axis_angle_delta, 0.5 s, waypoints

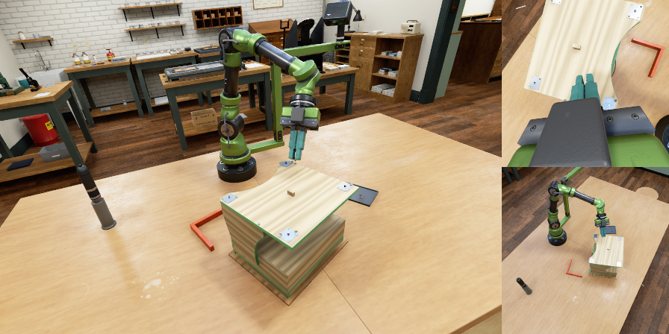R 414 58 1021, 42 -39 -82, -68 -74 0, 6. Camera 957 -238 1350, -83 26 -50, 35 93 -9

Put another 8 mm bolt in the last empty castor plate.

position: 1.8 -12.0 -0.7; rotation: -0.55 -0.49 -0.68 17.2; gripper: 0.0
